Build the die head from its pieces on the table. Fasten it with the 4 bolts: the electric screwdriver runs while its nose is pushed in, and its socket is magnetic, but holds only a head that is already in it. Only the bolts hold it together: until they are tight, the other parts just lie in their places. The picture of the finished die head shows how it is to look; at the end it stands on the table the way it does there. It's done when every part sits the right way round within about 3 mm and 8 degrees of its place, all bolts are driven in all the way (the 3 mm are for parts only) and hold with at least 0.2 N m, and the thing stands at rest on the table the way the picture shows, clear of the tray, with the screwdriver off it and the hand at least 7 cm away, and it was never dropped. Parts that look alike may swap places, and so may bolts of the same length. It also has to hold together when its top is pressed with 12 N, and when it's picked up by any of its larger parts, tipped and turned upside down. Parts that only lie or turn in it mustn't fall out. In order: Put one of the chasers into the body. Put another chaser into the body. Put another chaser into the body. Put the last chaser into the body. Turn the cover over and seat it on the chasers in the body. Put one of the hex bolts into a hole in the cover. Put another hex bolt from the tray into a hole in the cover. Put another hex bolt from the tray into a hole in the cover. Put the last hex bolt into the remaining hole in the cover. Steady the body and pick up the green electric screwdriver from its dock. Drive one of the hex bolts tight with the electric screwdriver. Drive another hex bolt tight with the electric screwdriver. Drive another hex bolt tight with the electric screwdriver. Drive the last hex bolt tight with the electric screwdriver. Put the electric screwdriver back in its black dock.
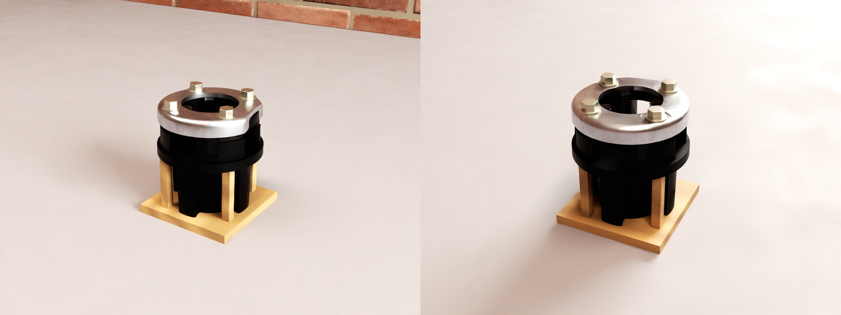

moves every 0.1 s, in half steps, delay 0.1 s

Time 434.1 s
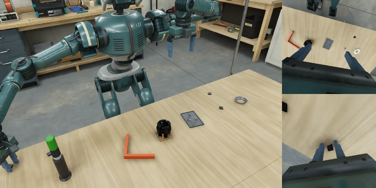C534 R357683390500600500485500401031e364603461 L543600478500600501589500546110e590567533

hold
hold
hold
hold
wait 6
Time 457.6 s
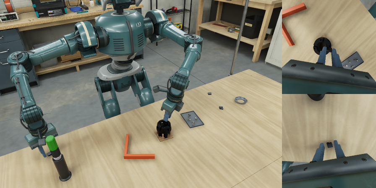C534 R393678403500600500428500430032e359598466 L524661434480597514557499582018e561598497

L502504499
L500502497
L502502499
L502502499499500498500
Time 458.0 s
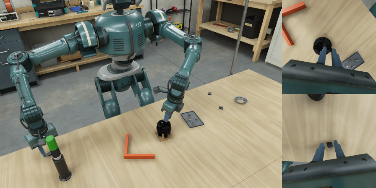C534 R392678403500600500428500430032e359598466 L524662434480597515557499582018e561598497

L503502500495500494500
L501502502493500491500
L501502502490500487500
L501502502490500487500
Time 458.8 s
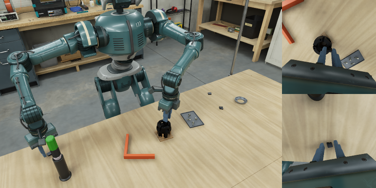C534 R392678403500600500428500430032e359597466 L524662434494600505557500582018e562594497

L500504500495500494500
L500504500495500494500
L500504500498498494500
L499506498499498496500
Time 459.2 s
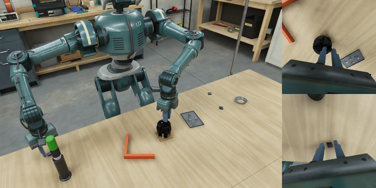C534 R392678403500600500428500430032e359597466 L524663435499600501556500583018e562593497

L499508498499498498500
L500508500499496498500
L501510502
L500510500
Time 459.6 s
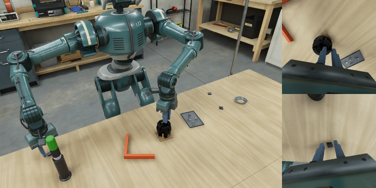C534 R393678403500600500428500430032e359597466 L523665435501600501555499584018e562593497

L500508497
L499506496
L499506496
L499508496
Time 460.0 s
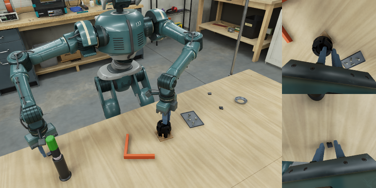C534 R392678403500600500428500430032e359597466 L523666434500600501555499584018e561594497

L499508498
L499508498498500501500
L499510498
hold
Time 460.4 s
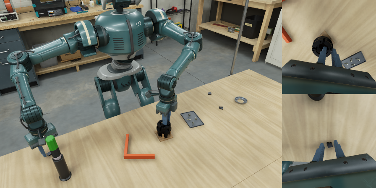C534 R392678403500600500428500430032e359597466 L523667434500600501555499584018e561594497

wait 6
L499508498
L499506498500500500514
R499500498 L499506498500500500506
hold
hold
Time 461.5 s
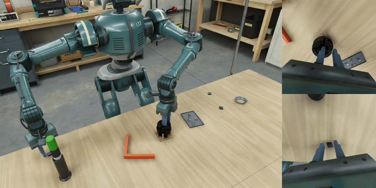C534 R392678403500600500428500430032e359597466 L523667434500600501554499584024e561595497

hold
L498500497
hold
L498498497
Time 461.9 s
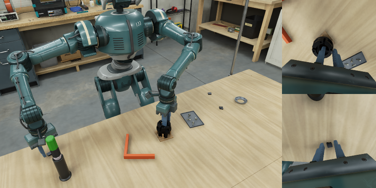C534 R392678403500600500428500430032e359597466 L523667434501600501554499584024e560595496

L496498495
hold
L498496497
L499490498
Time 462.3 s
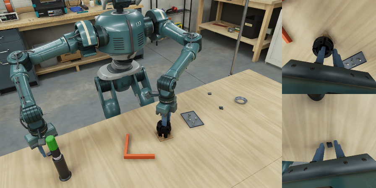C534 R392678403500600500428500430032e359597466 L523667433501600501555499584025e560595496

L500480500
L501472504
L502466503
L501466502
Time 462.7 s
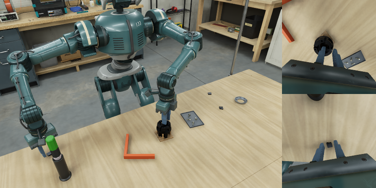C534 R392678403500600500428500430032e359597466 L523663434500600501555499584024e561592497

L501470502
L501482502
L500494500
hold
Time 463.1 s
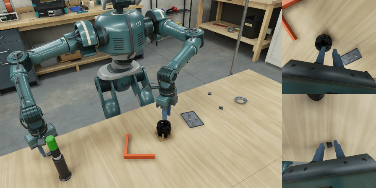C534 R392678403500600500428500430032e359597466 L523658434500600501555499584024e562590497

L500500500
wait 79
R500502500
R500506500
R500508500
R500510500
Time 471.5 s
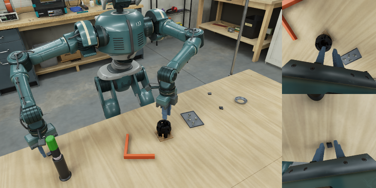C534 R392679403500600500428500430032e360597465 L523658434500600501555499584024e562590497

R500512500
R500512500
R498512501
R498512501
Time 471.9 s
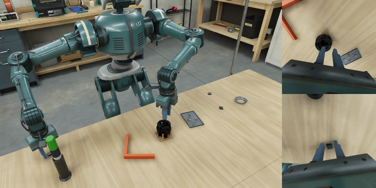C534 R392681403500600500428500430032e360598465 L523658434500600501555499584024e562590497

R500510500
R500510500
R500508500
R500500500
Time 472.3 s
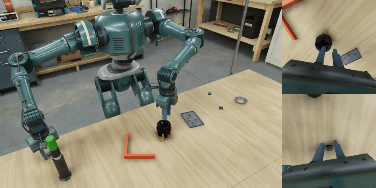C534 R392683403500600500428500430032e360598465 L523658434500600501555499584024e562590497

hold
hold
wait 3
R500500500500500500477
hold
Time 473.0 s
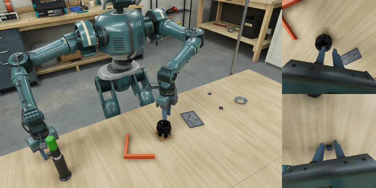C534 R392683403500600500428500430032e360598465 L523658434500600501555499584024e562590497

hold
hold
hold
hold
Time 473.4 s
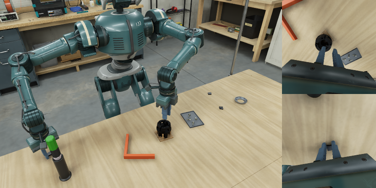C534 R392683403500600500428500430018e360598465 L523658434500600501555499584024e562590497

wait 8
R501498502 L498498501498498501500
R501486502 L492482503498490507500
R503472500 L484466505495478514508
R507454502502504499500 L471462512491460525500
R518444507502510496500 L461466518490446536500
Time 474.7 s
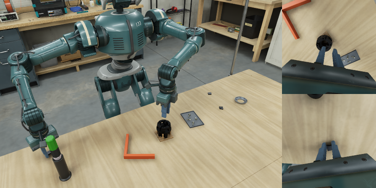C534 R393680403500600500428500430018e360597465 L522654434495600499548503588027e564589498

R545450516505524491500 L456468519490438543500
R574462524510536487500 L456468519496438546500
R595474530515546483500 L456466519500440548500
R603480534518552481500 L458466517504442550500
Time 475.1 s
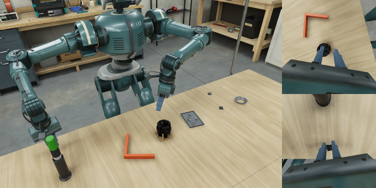C534 R404669407507600504416509446018e360596465 L512646439467593484499517599032e577591508

R606482539521556481500 L458468517508448549500
R603482539524554482500 L460476513509458544500
R606480539525554483500 L463490508509468534500
R603480539528554484500 L468504502507480522500
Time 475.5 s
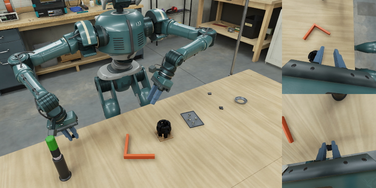C534 R426665415524596513405526485018e363599462 L504640442446580473460505592032e582596514

R603478539529552485500 L474516495503490510500
R603478539532552485500e523512477 L478520492
R604476536534550489500 L484518492e490504490
R599474532535548490500 L491512495
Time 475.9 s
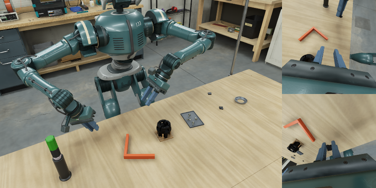C534 R445661422538590521409534523018e366602458 L499643441443577471454500589032e581599513

R601478536538548491500 L496506498
R601482538539546492500
R602478537541544491500
R604474536542544493500
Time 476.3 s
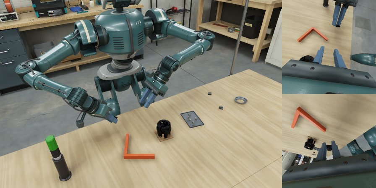C534 R469656431554579529428525564018e376606452 L498645441443577471454500589032e580599512

R598476535544540494500
R593478535542536495500
R570484524532526495500
R545490516520516497500
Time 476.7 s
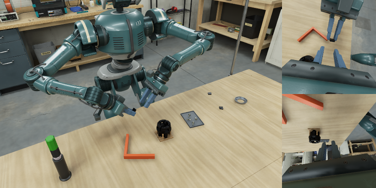C534 R489651438566567535450505586018e385611447 L498645441443577471454500589032e580599512

R521496507510508500500
hold
hold
hold
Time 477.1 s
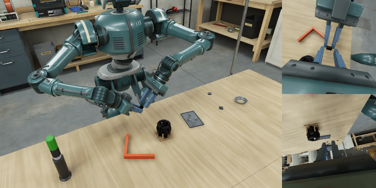C534 R493651439568564536454499589018e386612447 L498645441443577471454500589032e580599512

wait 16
L499502498501500502500
L496506498
L493510498
L492512496501500502500
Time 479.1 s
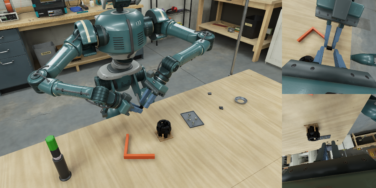C534 R493651439568564536454499589018e386612447 L497645441442576471454499589032e579599512

L492510496
L493508498
hold
hold
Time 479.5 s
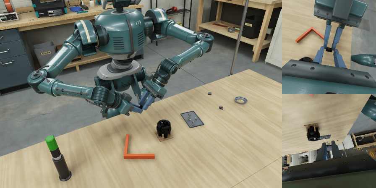C534 R493651439568564536454499589018e386612447 L495648440442576471454498589032e578601511

hold
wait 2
L500500500500500500477
hold
hold
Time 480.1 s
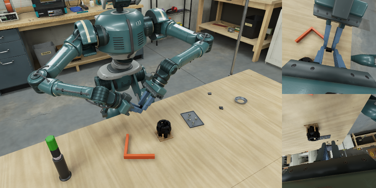C534 R493651439568564536454499589018e386612447 L495648440442576471454498589021e578601511

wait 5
L500500500
hold
R500500500500500500515
R500500500500500500512
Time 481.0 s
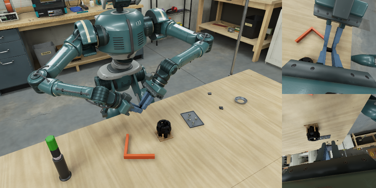C534 R493651439568564536454499589019e386612447 L496648440442576471454499589018e578601511

hold
hold
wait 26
R496496498 L504498499502498499500
R488488494 L522492498506494495500
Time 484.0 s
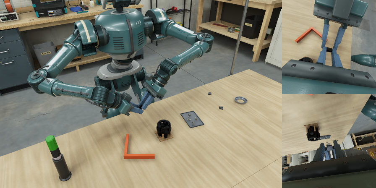C534 R493651439568564536454499589030e386612447 L496648440442576471454498589018e578600511

R477482490498500501500 L547492492511486489500
R465480487491498507500 L572510475524470479500
R456484489482492519500 L589528459532454470500
R451500495470486533500 L597532452530448464500
